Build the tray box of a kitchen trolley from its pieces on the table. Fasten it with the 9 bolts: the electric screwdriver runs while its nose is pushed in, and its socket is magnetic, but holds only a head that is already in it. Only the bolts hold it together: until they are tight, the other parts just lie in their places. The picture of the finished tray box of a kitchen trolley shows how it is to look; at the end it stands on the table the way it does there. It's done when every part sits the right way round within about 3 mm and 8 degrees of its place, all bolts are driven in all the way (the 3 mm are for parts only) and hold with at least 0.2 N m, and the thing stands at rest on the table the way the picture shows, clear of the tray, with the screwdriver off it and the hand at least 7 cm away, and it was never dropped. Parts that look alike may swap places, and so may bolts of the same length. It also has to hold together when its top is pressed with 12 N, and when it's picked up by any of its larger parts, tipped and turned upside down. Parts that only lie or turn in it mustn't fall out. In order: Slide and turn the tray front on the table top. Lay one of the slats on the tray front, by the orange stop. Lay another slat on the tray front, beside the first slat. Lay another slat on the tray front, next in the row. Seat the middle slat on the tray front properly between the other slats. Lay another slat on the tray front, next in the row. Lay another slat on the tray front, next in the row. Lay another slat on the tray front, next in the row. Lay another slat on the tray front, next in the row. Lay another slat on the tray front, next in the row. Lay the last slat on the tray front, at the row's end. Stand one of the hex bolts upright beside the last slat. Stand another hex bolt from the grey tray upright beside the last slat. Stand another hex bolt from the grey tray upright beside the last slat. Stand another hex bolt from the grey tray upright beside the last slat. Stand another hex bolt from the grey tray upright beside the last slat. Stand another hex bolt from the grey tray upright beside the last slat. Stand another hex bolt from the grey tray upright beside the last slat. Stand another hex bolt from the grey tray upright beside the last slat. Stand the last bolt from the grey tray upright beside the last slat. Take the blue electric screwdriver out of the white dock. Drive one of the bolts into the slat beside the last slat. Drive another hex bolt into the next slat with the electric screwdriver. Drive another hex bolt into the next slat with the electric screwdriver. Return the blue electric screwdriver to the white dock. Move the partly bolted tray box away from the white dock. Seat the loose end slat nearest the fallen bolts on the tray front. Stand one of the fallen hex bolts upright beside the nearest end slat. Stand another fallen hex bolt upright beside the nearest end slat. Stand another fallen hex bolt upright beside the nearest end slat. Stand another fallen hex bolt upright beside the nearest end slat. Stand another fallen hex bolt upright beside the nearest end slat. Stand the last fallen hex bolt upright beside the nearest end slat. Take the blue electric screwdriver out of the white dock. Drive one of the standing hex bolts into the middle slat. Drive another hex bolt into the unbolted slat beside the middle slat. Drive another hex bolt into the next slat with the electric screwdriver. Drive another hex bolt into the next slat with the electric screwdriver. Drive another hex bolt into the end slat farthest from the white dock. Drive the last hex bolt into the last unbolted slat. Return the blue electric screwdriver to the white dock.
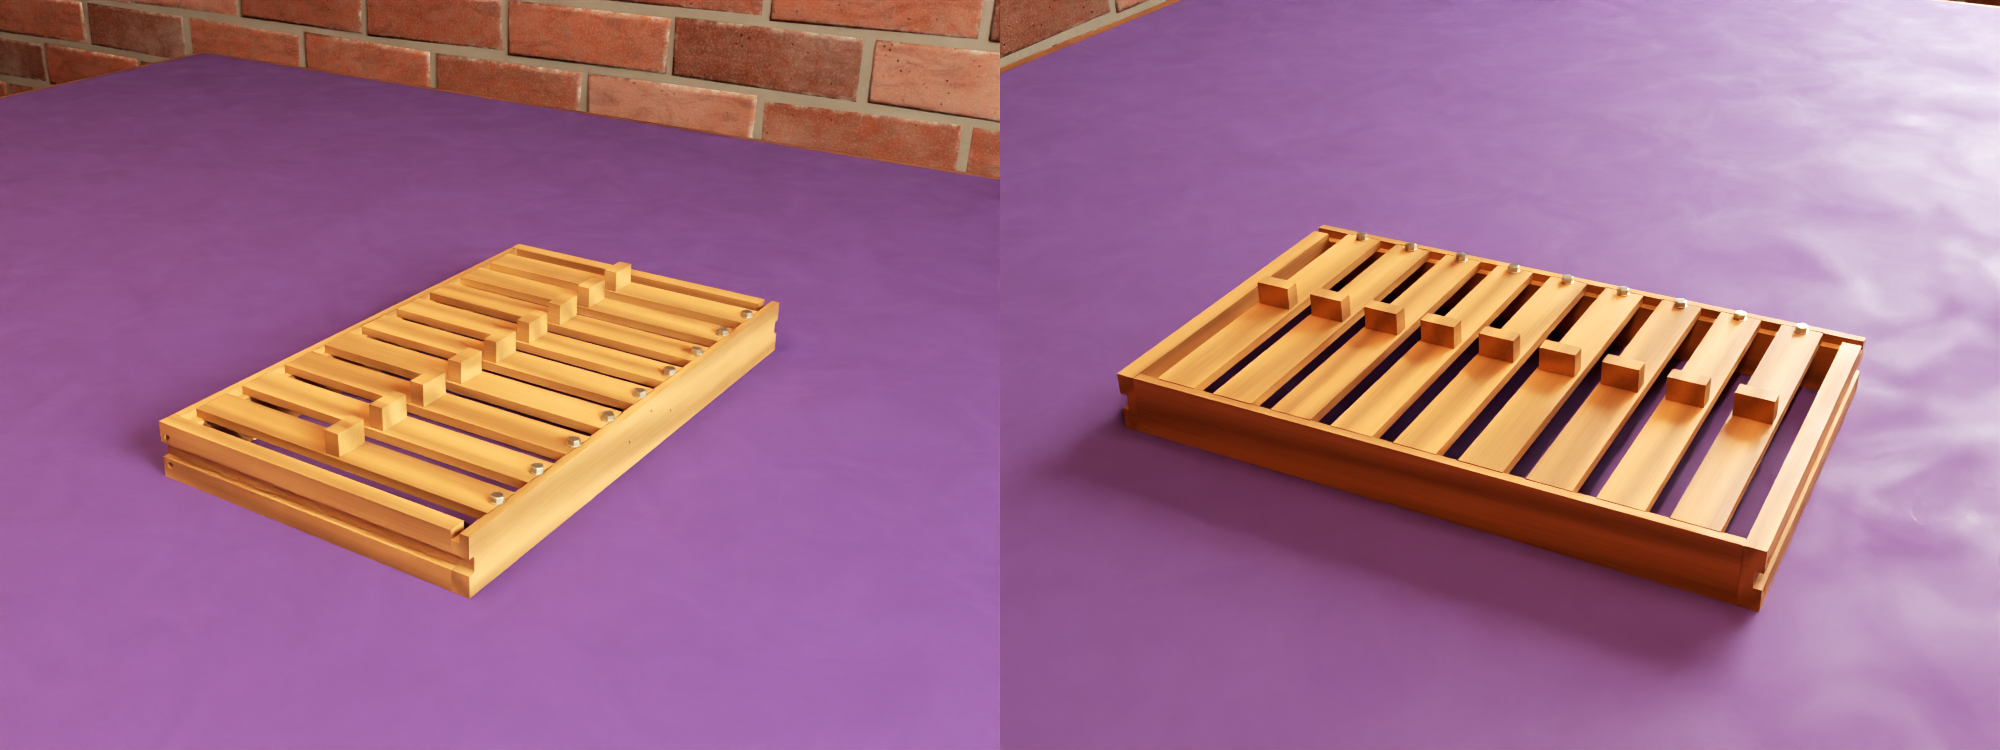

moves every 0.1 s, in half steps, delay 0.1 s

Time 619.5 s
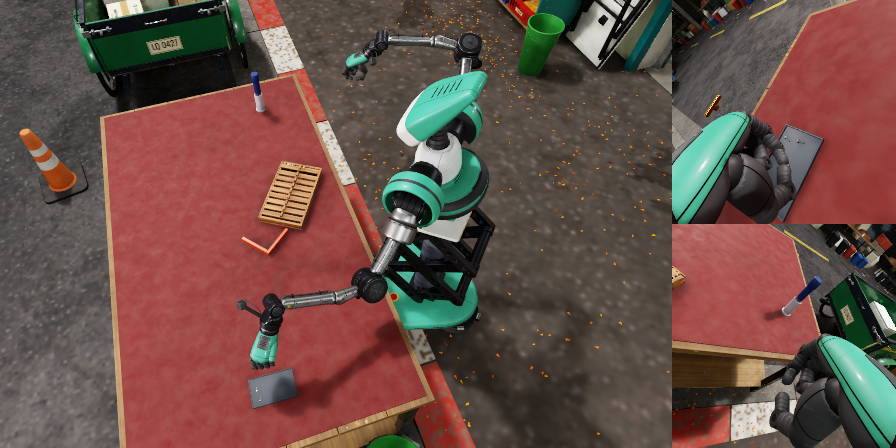C555 R516830659500600500402500521002t518534606i518559608m506543574r490540566l479539559e623783643 L438872376498600497535503593000t517462606i520448607m506457571r490459563l479460557e524849427

L511504586502536499500
L511504586503536498500
L512502588503536498500
L512500588502536499500
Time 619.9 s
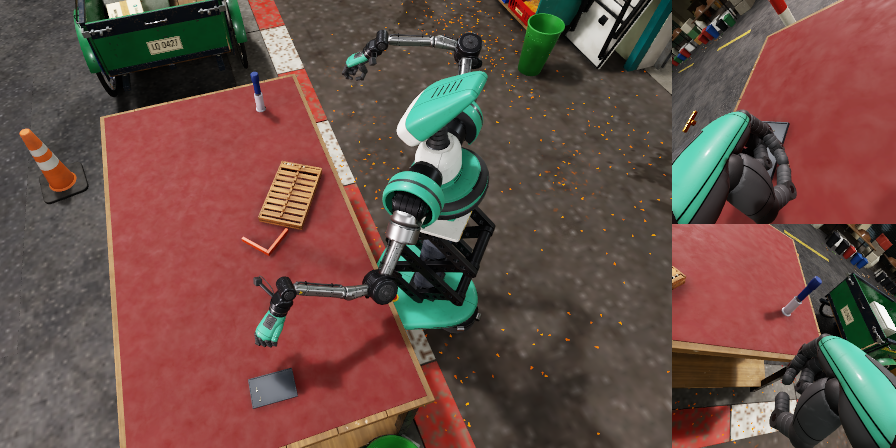C555 R516830659500600500402500521002t518534606i518559608m506543574r490540566l479539559e623783643 L441873394498600499558502581000t517462606i520448607m506457571r490459563l479460557e533857430

L511502586502536499500
L511504586503538498500e526516506
L511504586503538498500
L511504586503536498500
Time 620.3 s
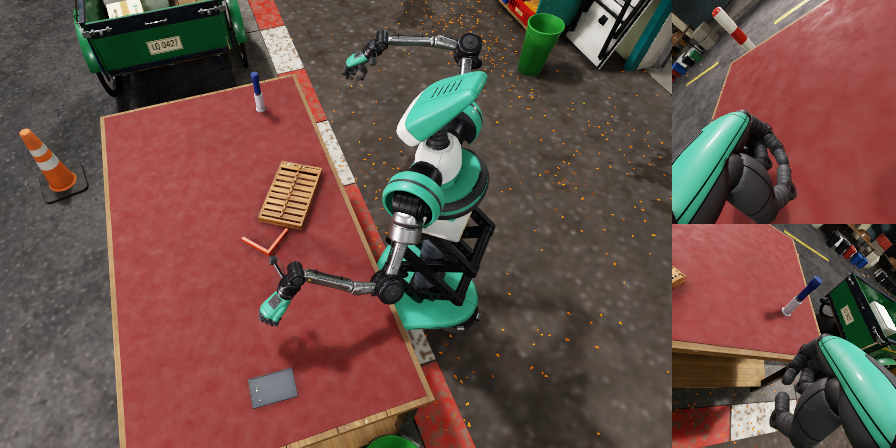C555 R516830659500600500402500521002t518534606i518559608m506543574r490540566l479539559e623783643 L444874415499600500580501560000t517462606i520448607m506457571r490459563l479460557e541862432

L511504586502536499500
L511502586502536499500
L511500586503536498500
L511502586503536498500
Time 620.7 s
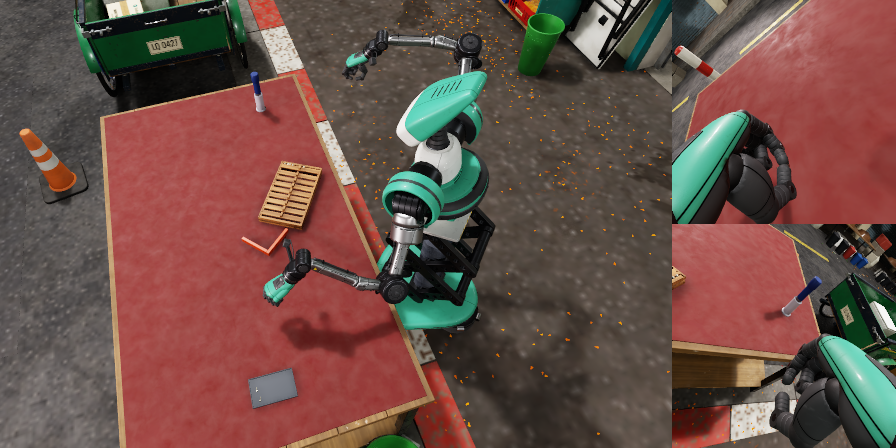C555 R516829659500600500402500521002t518534606i518559608m506543574r490540566l479539559e623783643 L446874431499600501592501540000t517462606i520448607m506457571r490459563l479460557e544864434

L511502586502536499500
L511502586502536499500e504500500
L511502586502534499500
L511502586502534499500
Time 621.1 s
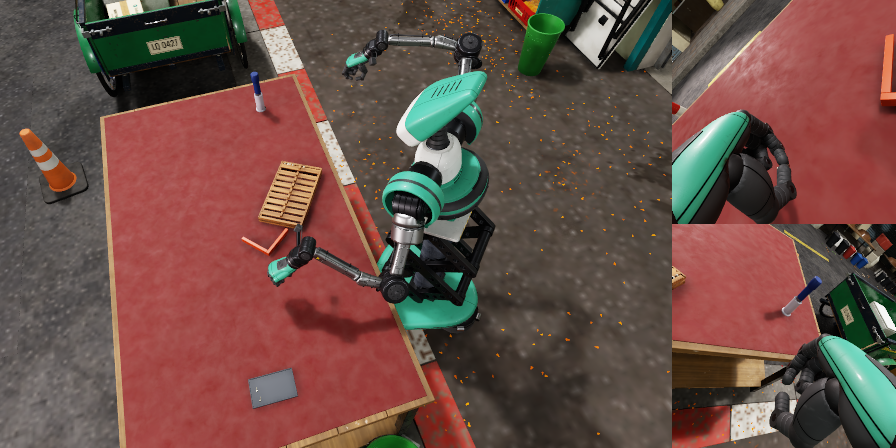C555 R516830659500600500402500521002t518534606i518559608m506543574r490540566l479539559e623783643 L448874450501600501599499514000t517462606i520448607m506457571r490459563l479460557e545865435

L511500586502536499500
L511500586502536499500
L511502586502536499500
L510502585502536499500
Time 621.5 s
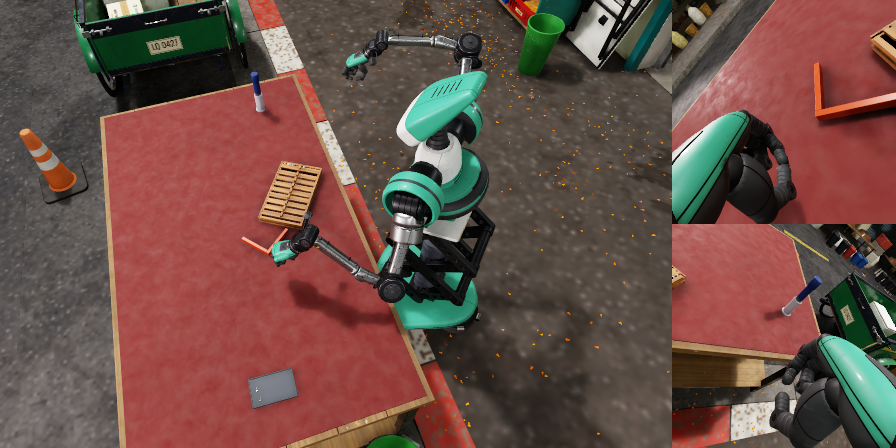C555 R516830659500600500402500521002t518534606i518559608m506543574r490540566l479539559e623783643 L450875469502600501599499487000t517462606i520448607m506457571r490459563l479460557e543865435

L510502585502534499500
L512502585502534499500
L512502585502536499500
L512500585502536499500
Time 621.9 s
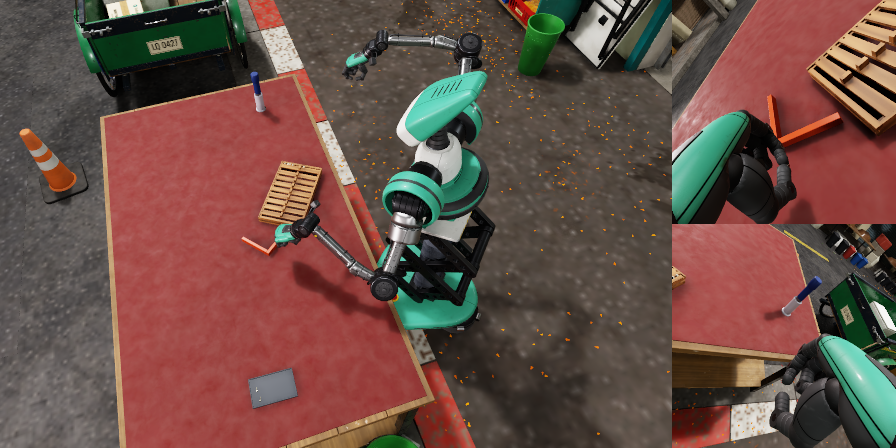C555 R516830659500600500402500521002t518534606i518559608m506543574r490540566l479539559e623783643 L453875488503600501592498462000t517462606i520448607m506457571r490459563l479460557e538864436

L514502584502536499500
L512502585502534499500
L512502585502534499500
L511502586502536499500
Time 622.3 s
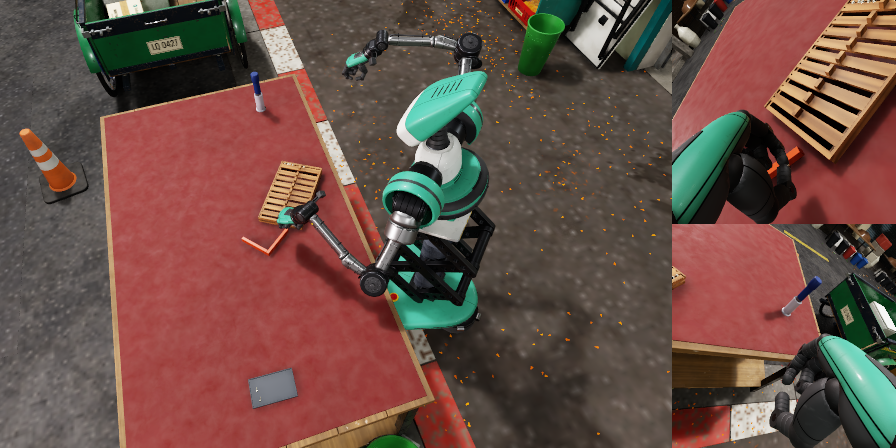C555 R516830659500600500402500521002t518534606i518559608m506543574r490540566l479539559e623783643 L455876506504600500579497439000t517462606i520448607m506457571r490459563l479460557e530864440

L511502586500536500500
L511500586500534500500
L511500586502534499500
L511500586501536497500
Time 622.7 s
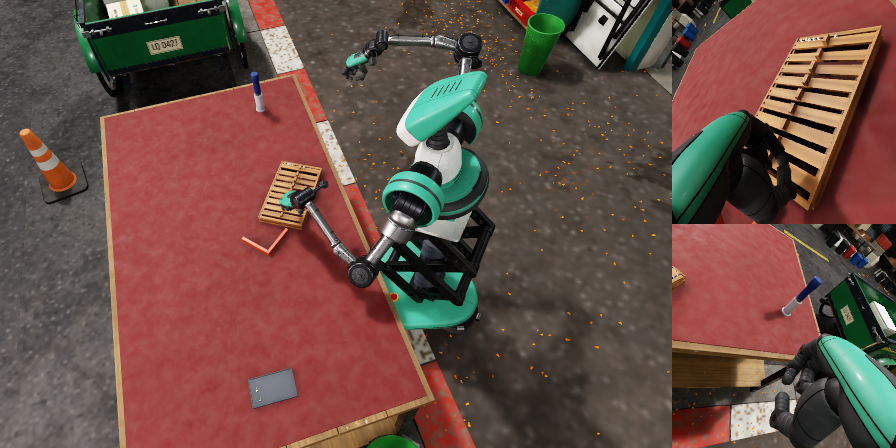C555 R516830659500600500402500521002t518534606i518559608m506543574r490540566l479539559e623783643 L458876525504600498560496420000t517462606i520448607m506457571r490459563l479460557e521863448

L511502586501536497500
L511502586502534499500
L511500586501534502500
L511500586500534500500
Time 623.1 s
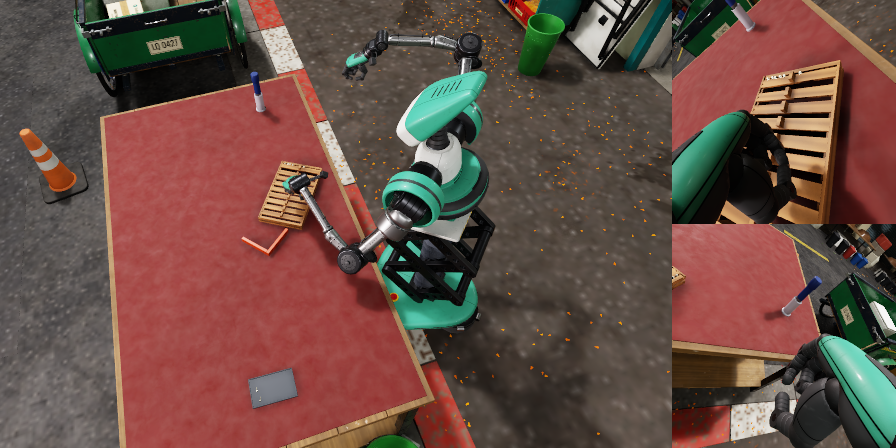C555 R516830659500600500402500521002t518534606i518559608m506543574r490540566l479539559e623783643 L460877546504600497534495406000t517462606i520448607m506457571r490459563l479460557e511861464

L511502586500534500500
L512502588500536500500
L513502587500536500500
L512500585502534499500
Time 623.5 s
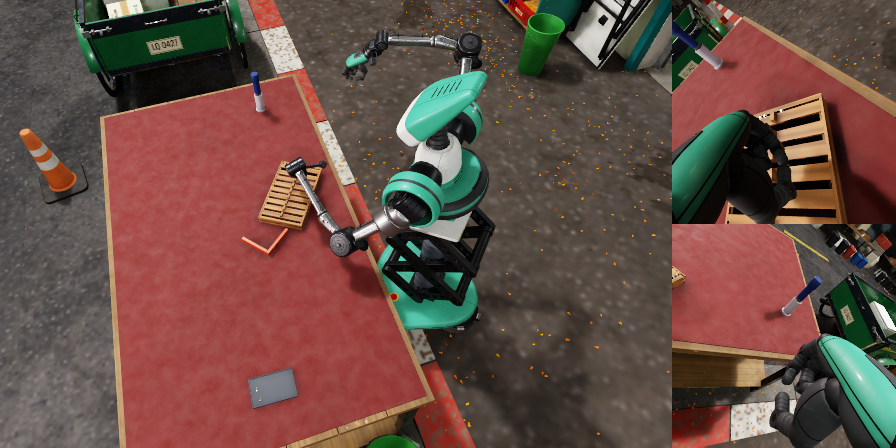C555 R516830659500600500402500521002t518534606i518559608m506543574r490540566l479539559e623783643 L462877563504600495510494401000t517462606i520448607m506457571r490459563l479460557e506859476

L512502585502534499500
L511502584500534500500
L510506573501532502500e483460563
L508514558501526502500
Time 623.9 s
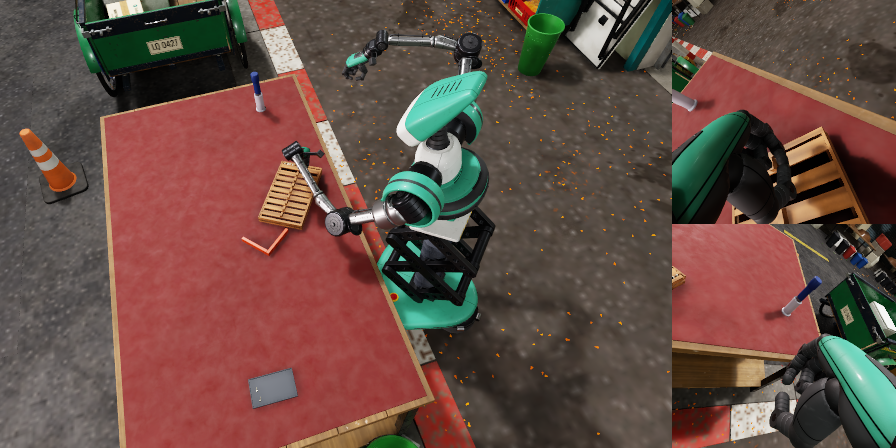C555 R516830659500600500402500521002t518534606i518559608m506543574r490540566l479539559e623783643 L465878581503600493484494401000t517462606i520448607m506457571r490459563l479460557e502852493

L506520538501516502500
L502522520
L500520507
L501516502
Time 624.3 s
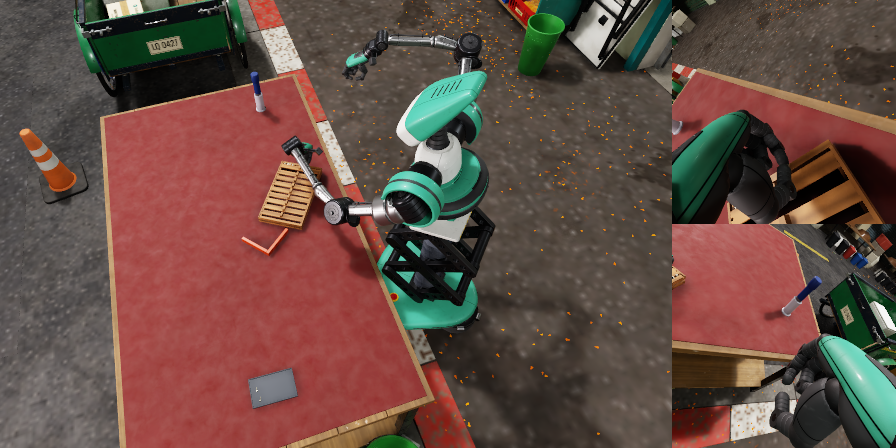C555 R516830659500600500402500521002t518534606i518559608m506543574r490540566l479539559e623783643 L466882588502600493474494404000t517462606i520448607m506457571r490459563l479460557e501847501

L502510499
hold
hold
hold
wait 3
